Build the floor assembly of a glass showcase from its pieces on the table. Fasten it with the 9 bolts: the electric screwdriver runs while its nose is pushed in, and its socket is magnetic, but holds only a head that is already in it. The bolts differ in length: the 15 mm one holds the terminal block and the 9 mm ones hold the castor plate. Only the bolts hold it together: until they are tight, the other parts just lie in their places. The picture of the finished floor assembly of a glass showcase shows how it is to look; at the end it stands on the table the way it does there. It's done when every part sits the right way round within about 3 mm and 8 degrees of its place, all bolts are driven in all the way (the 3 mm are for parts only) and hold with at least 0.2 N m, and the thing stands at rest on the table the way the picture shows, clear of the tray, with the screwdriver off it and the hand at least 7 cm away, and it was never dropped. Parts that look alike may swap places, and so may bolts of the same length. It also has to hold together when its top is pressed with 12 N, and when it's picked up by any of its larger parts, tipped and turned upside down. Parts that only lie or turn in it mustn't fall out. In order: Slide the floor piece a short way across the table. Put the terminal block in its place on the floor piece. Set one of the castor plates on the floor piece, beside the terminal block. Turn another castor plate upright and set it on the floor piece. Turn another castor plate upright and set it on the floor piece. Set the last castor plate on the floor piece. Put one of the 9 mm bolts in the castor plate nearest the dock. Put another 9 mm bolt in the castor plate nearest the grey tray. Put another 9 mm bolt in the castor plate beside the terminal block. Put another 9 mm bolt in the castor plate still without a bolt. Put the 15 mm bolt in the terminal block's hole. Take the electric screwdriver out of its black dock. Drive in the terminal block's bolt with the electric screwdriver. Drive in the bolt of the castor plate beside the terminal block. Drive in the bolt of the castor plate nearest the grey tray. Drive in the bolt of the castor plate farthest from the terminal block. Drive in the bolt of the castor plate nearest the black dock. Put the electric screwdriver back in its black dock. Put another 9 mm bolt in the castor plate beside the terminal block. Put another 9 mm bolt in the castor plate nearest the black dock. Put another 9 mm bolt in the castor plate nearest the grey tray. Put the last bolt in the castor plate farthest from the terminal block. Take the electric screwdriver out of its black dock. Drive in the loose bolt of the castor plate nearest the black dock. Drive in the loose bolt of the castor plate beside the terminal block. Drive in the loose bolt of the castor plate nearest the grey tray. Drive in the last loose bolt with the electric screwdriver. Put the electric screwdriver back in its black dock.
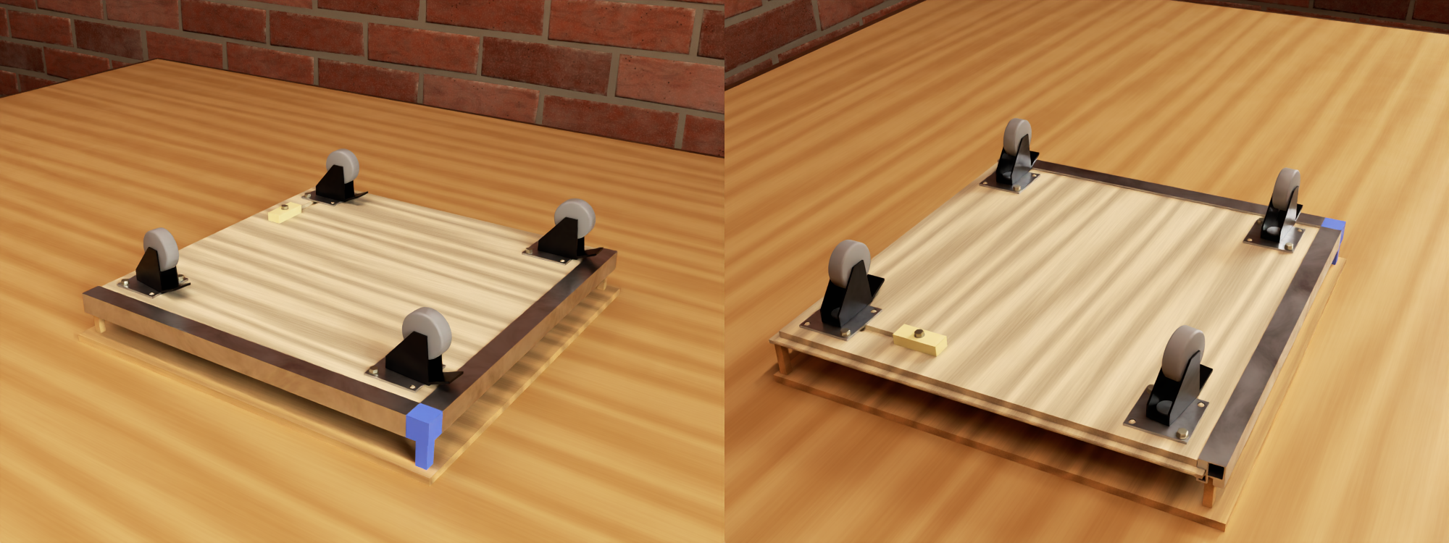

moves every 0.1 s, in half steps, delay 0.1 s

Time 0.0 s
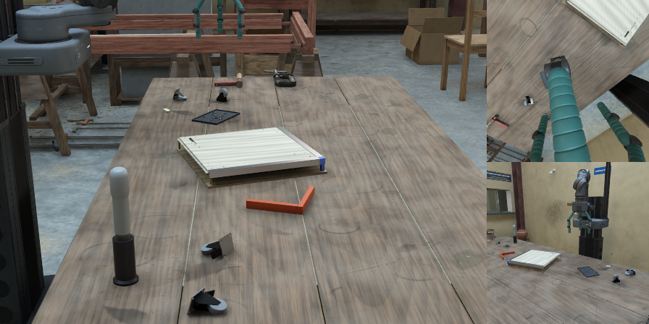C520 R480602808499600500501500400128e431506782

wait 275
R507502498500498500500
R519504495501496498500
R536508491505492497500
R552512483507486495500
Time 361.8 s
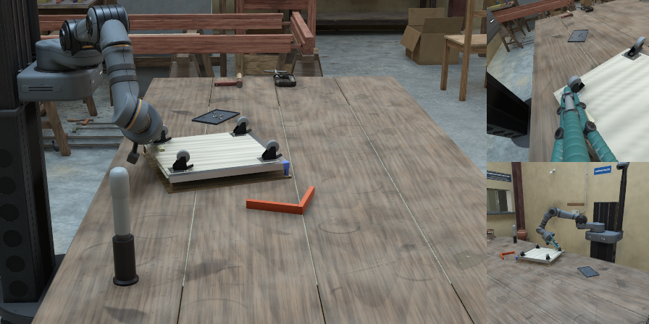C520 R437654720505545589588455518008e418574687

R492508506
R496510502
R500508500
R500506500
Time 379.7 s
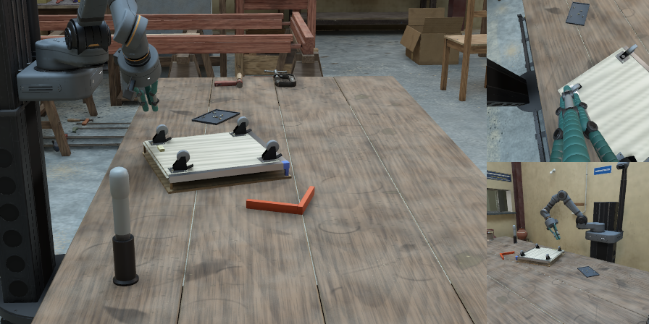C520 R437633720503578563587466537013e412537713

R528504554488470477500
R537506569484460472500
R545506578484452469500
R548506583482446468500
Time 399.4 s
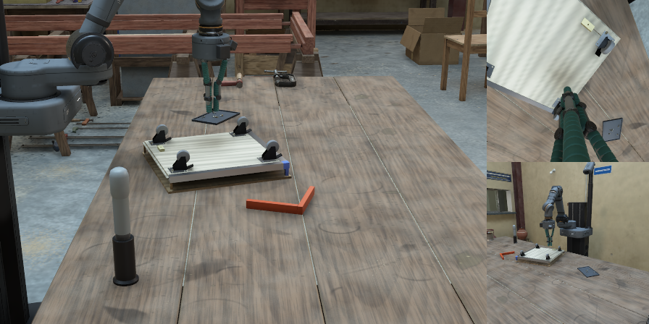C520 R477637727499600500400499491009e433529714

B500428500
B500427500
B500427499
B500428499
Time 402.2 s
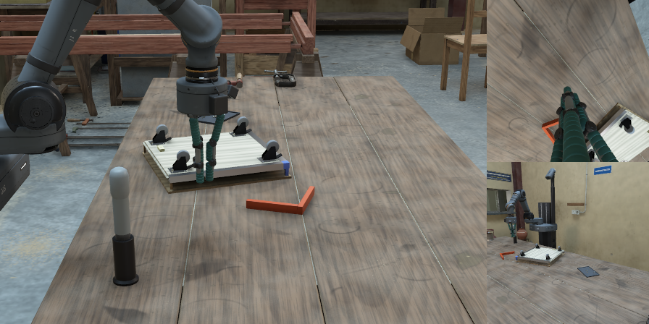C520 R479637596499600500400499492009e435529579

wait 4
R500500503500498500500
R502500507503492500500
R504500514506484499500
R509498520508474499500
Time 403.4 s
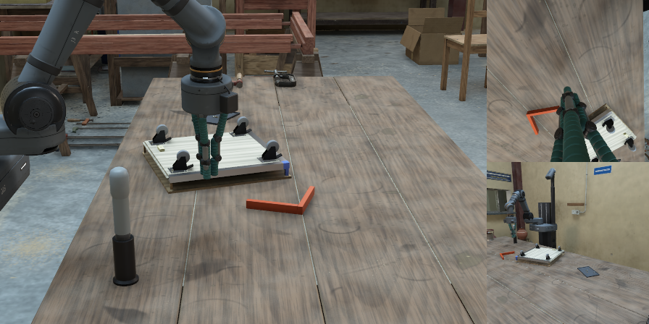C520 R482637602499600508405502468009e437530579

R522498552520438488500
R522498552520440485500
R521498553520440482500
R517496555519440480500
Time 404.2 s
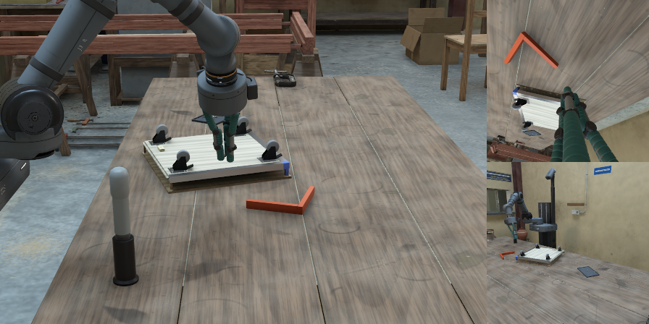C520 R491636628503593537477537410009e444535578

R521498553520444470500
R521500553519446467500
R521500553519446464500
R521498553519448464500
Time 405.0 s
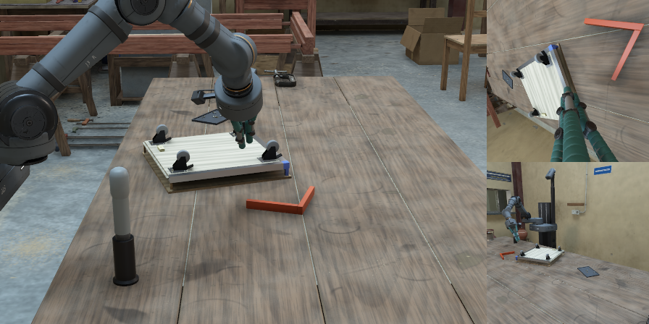C520 R500635652505577563568544441009e452548580

R521496553518456453500
R520498555516458451500
R521498556518460450500
R521500556518462450500
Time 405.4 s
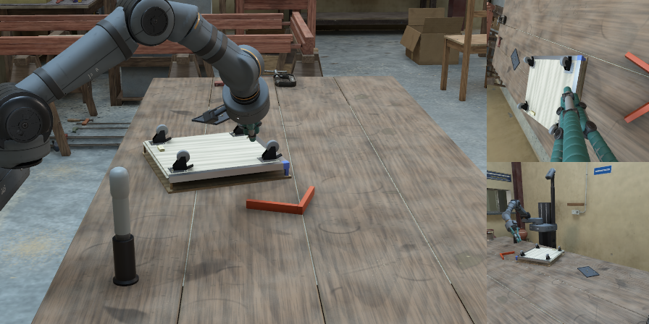C520 R505635664507567574594520474009e455557581

R521500553516464449500
R520502552516466449500
R519508549515472453500
R518518541513478459500
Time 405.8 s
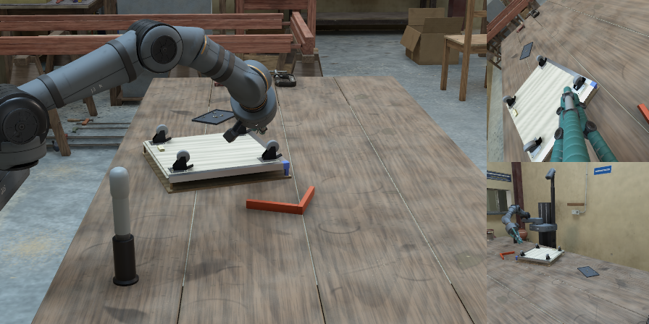C520 R509635674508556583599488499009e458571584

R513530531509484466500
R506542521508490478500
R503550513506494487500
R503554505502498494500
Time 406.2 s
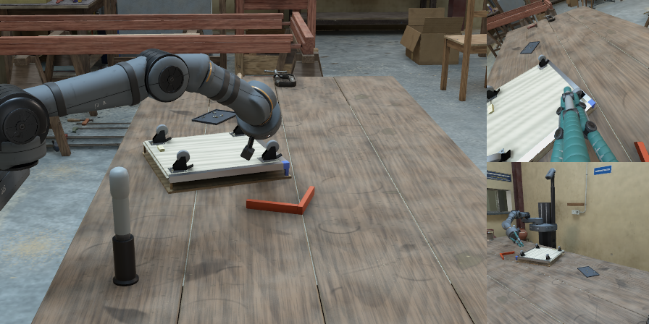C520 R512641683508546588590459513009e460585587

R503550503
R502538501
R500526500
R500516500
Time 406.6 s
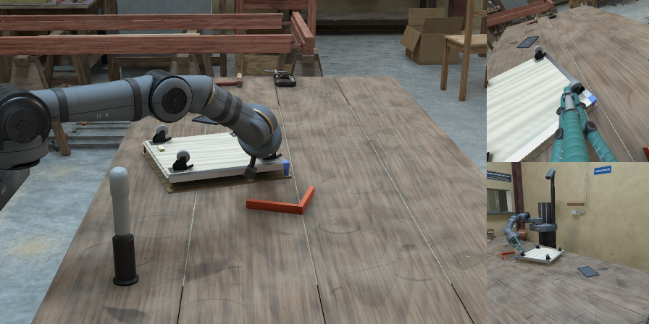C520 R512651684508545589589456514009e461594588

R500508500
hold
hold
hold
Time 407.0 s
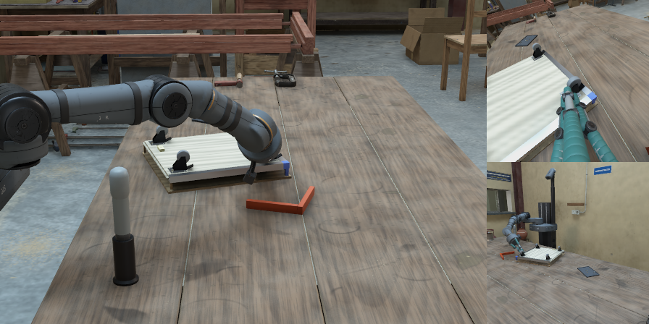C520 R512654684509545589589456514009e461596588

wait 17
R499502502
R495504503
R492506504
R494508501
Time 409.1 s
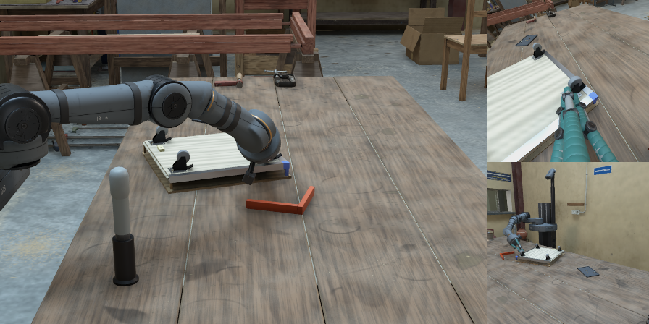C520 R511654684508545589589456514009e461596588

R498508499
R501506498
R500504500
R500502500
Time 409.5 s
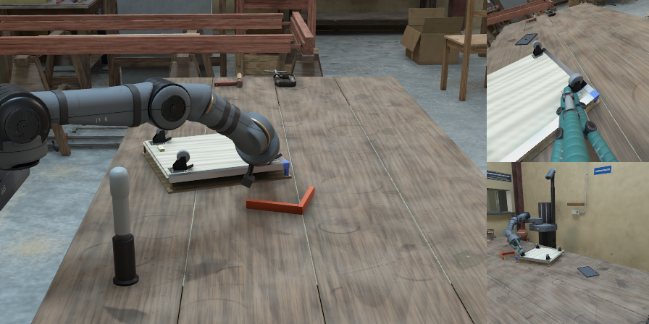C520 R511656684509545589589456514009e461597588

hold
R502502501
hold
hold
hold
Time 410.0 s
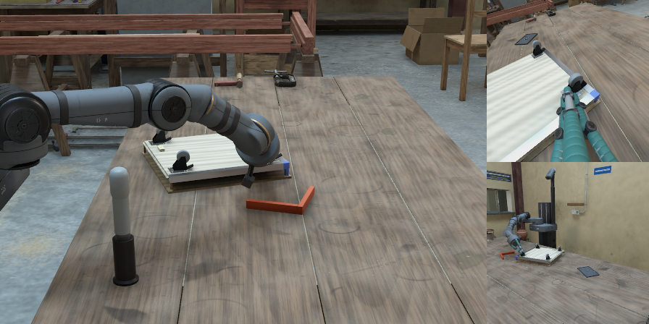C520 R511656684509545589589456514009e461598588

hold
R499500502
hold
R499502502
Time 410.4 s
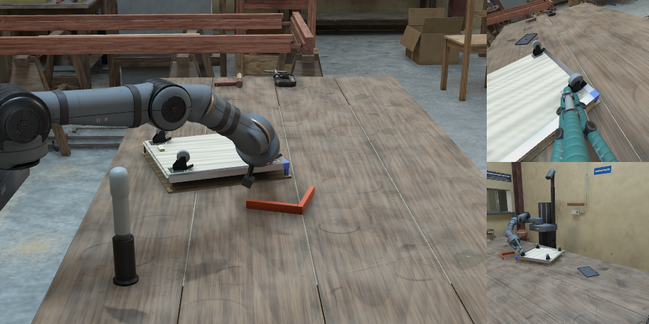C520 R511656684509545589589456514009e461598588

R500502500
hold
hold
hold
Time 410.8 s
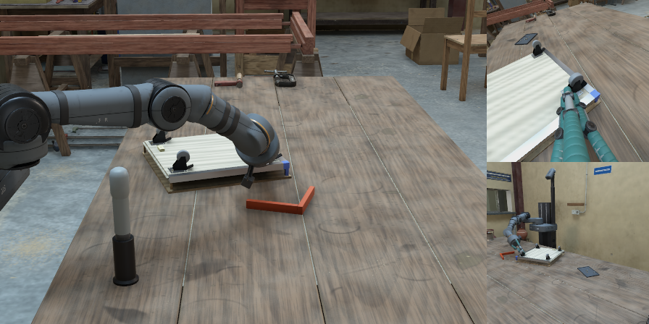C520 R511656685509545589589456514009e461598588

hold
hold
hold
hold
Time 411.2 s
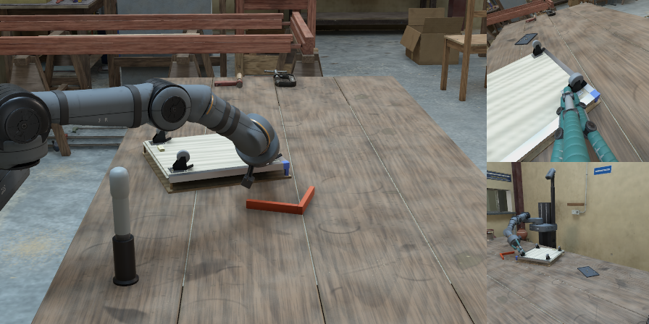C520 R511656685509545589589456514009e461598588

hold
hold
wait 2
R500500500500500500504
hold
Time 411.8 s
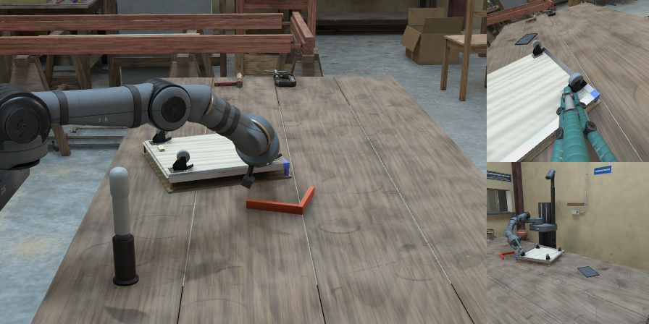C520 R511656685509545589589456514009e461598588

hold
R497502500
R494502501
R493502499
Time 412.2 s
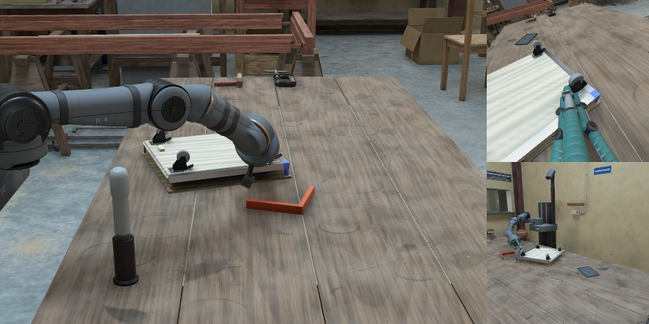C520 R511656685509545589589456513013e461598588

R493502499
R497500497
R498498496
R498494493
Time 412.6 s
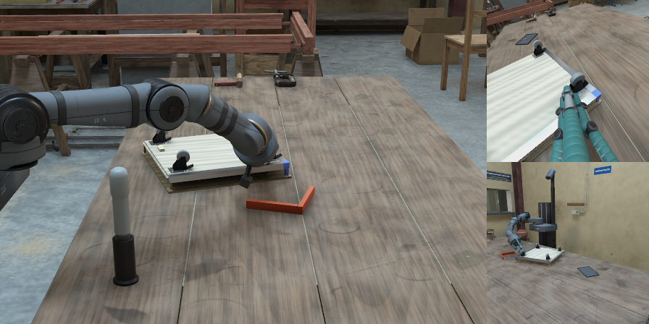C520 R510656684509545589589456513013e460598588

R498488493
R499482492
R499478492
R502468494496500502500
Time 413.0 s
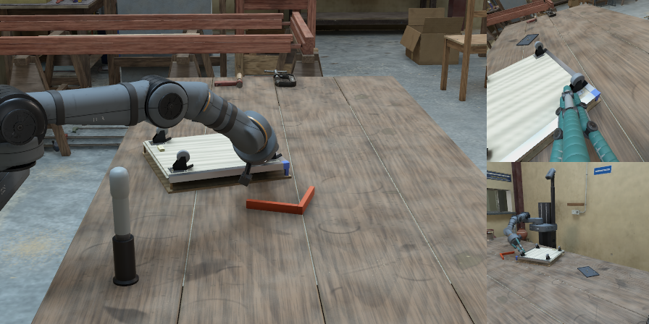C520 R510654683509545589589456513013e459596586

R505456497489500501500
R503448500476500501500
R502442501466500503500
R500444503462498505500
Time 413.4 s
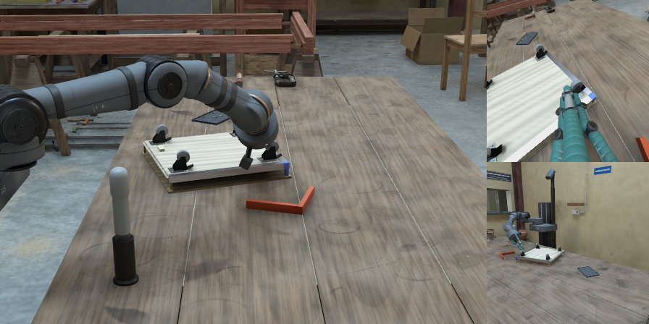C520 R510645682508553584589458517013e459583588

R503454503463500504500
R503464503466500503500
R500472500473500504500
R500486500484502500500
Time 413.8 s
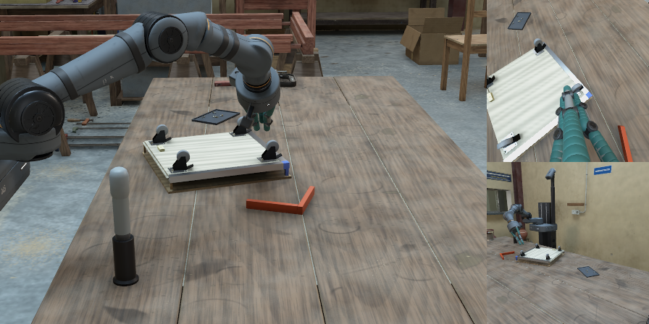C520 R510634682506573568590467528013e459566599

hold
hold
hold
hold
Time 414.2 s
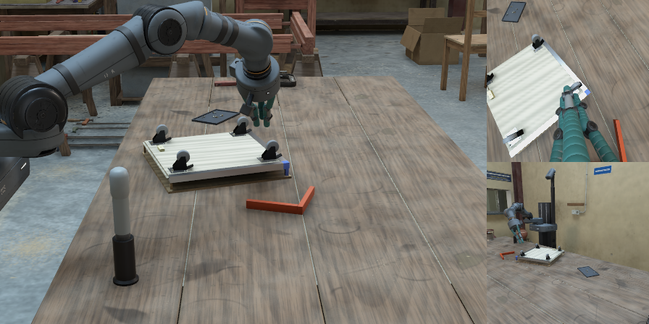C520 R510633682506577563590469529013e459564602

R500500500
hold
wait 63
B500502500
B500506500
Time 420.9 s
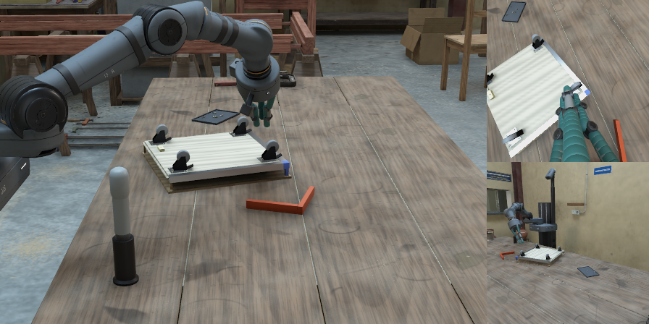C520 R510633682506577563590469529013e459564602

B500511500
B500515500
B500519500
B500523500
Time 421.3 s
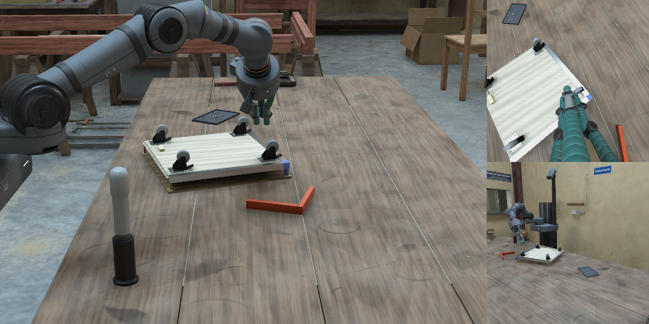C520 R510633687506577563590469529013e459564606

B500527500
B499531500
B499535500
B500539500
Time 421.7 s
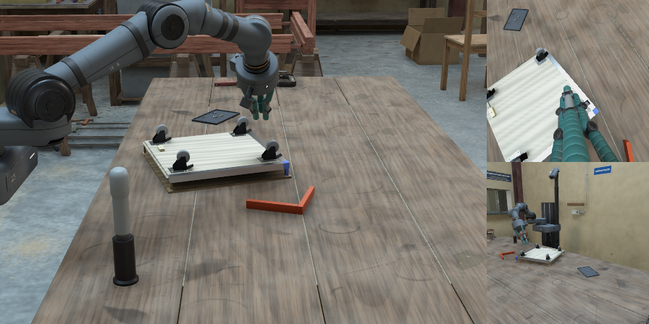C520 R510633700506577563590469529013e458564618

B500542500
B500545500
B500548500
B500551500
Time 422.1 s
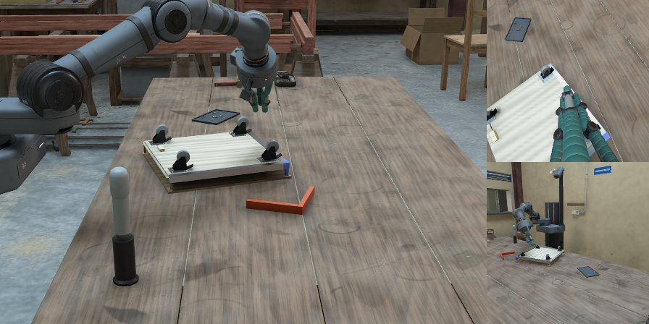C520 R510633719506577563590469529013e458564636

B499554500
B499557500
B500560500
B500563500
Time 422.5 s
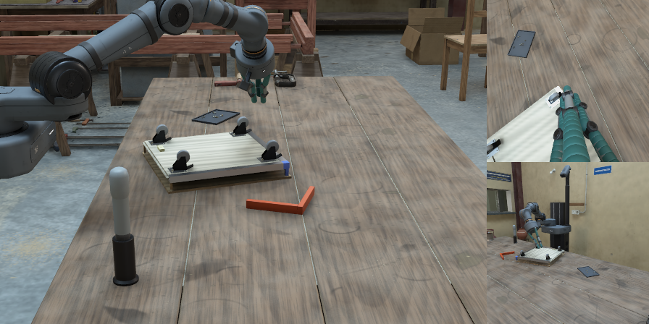C520 R509632744506577563590469529013e457564660

B500565500
B499566500
B499568500
B500570500
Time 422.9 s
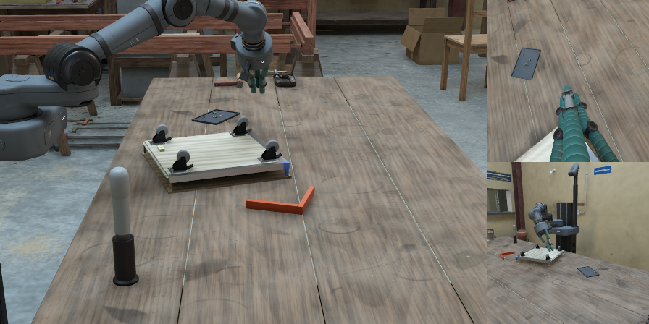C520 R508633773506577563590469529013e457564689

B500571500
B500572500
B499573500
B499573500
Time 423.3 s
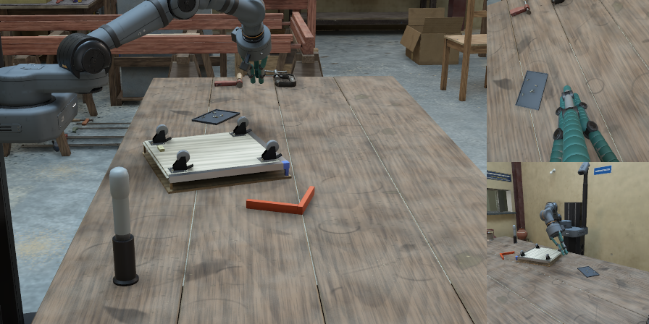C520 R508633805506577563590469529013e457564720

B500574500
B500574500
B499574500
B499574500
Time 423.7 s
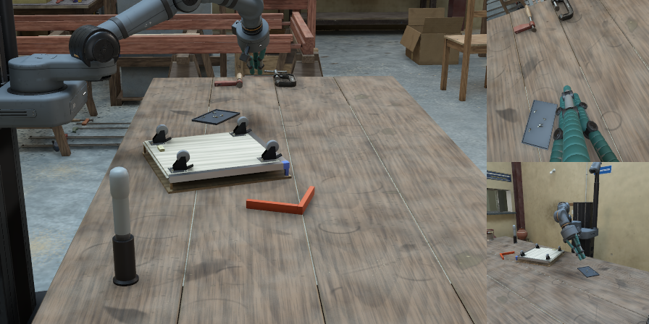C520 R508633838506578563590469529013e456564753

B500573500
B500572500
B499571500
B499570500
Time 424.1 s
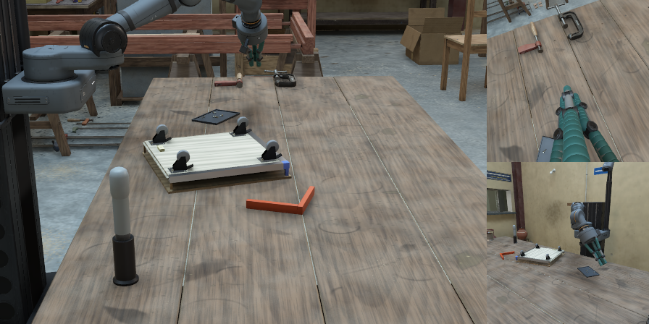C520 R507633866506578563590469529013e455564786

B500569500
B500567500
B500565500
B499563500
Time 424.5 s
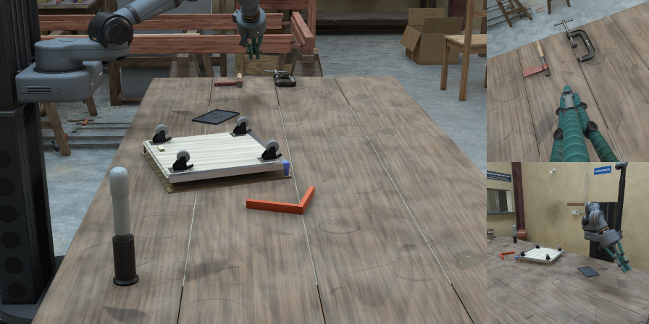C520 R506633901506578563590469529013e455564817

B499560500
B500558500
B500555500
B500552500
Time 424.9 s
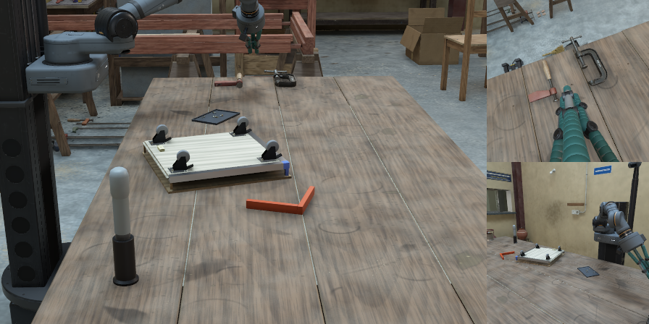C520 R506633927506578563590469529013e454564844

B500549500
B499546500
B499543500
B500539500
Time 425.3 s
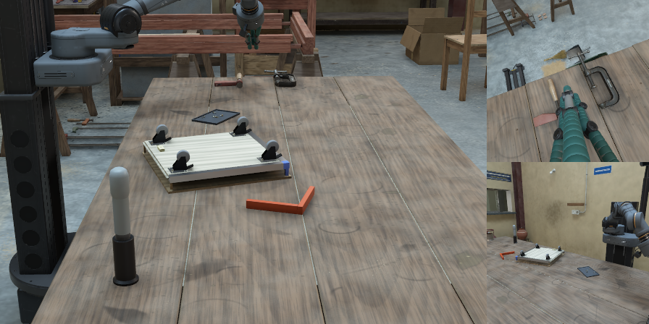C520 R505633949506578563590469529013e454564866

B500535500
B500532500
B500528500
B500524501
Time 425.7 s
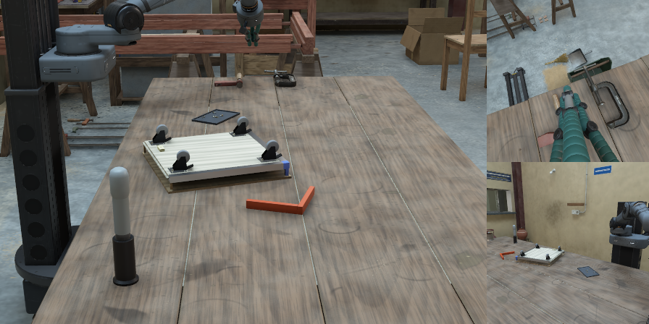C520 R505633964506578563590469529013e453564882

B500520501
B500516500
B500511499
B500507500
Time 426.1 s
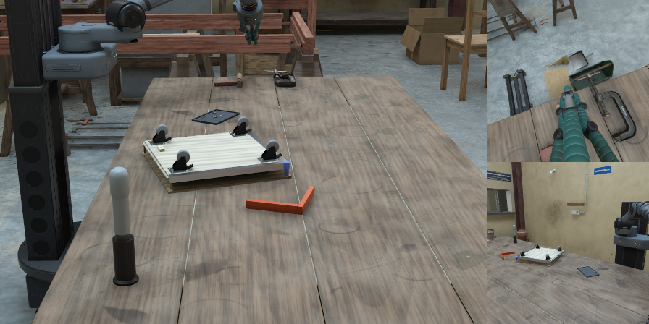C520 R505633973506578563590469530013e453564891

hold
hold
hold
hold
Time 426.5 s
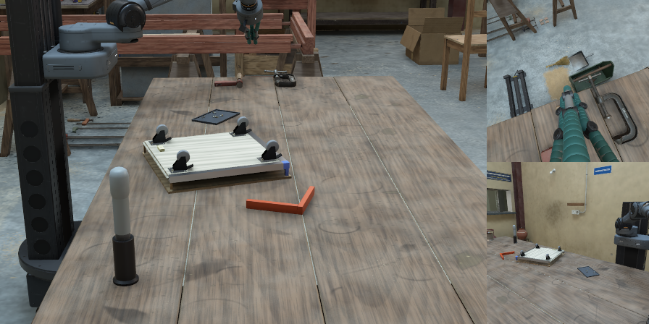C520 R505633974506578563590469530013e453564893

hold
hold
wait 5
R500500497499502502505
R498500490499506504500
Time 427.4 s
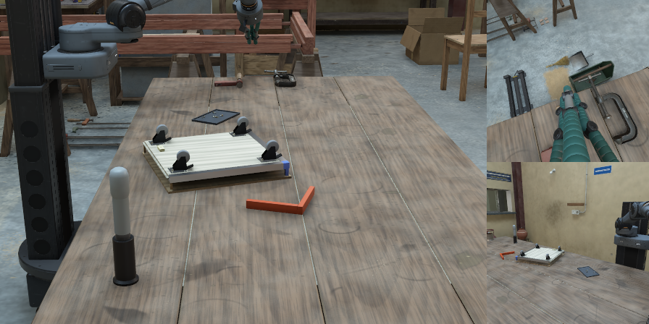C520 R505633974506577563590469530013e453564893

R495502483500512510500
R493502471499522517496
R490502458497532526500
R486502447498540532500
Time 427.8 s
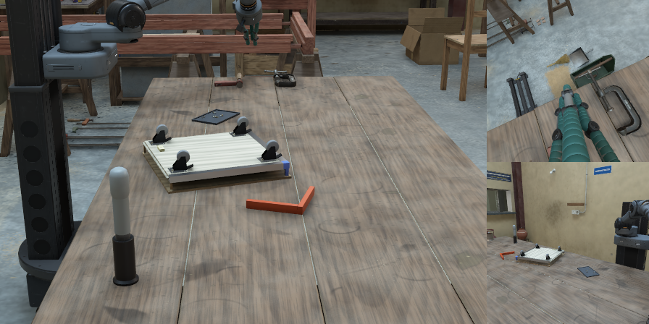C520 R504633970506578562595476520018e452561891

R482504439495546535500
R480506432494550539500
R480506430494552539500
R482504431495554537500
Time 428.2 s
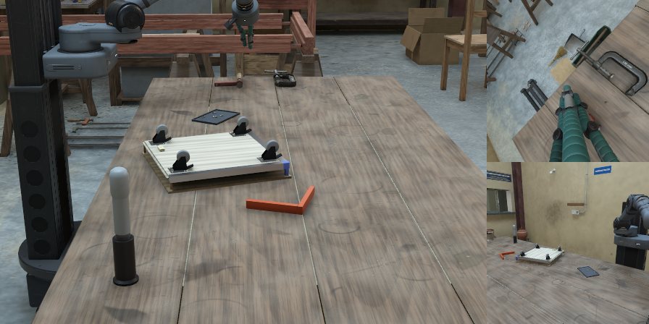C520 R500634957506582557599502486015e450553884

R483504432494554536500
R483506432494554536500
R485506433494556536500
R485504433492556535500
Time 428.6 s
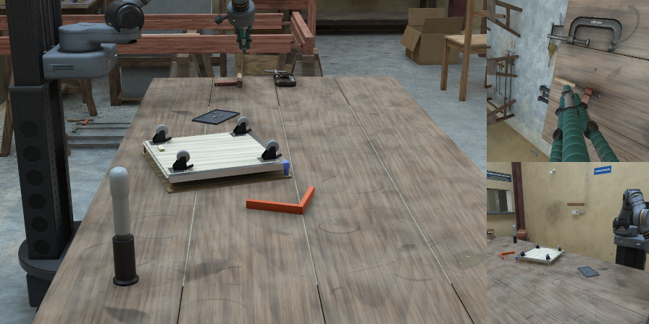C520 R497635941506585552580527447015e447546876

R483504432493556533500
R483504432492558532500
R484504431493558531500
R483506432493558531500
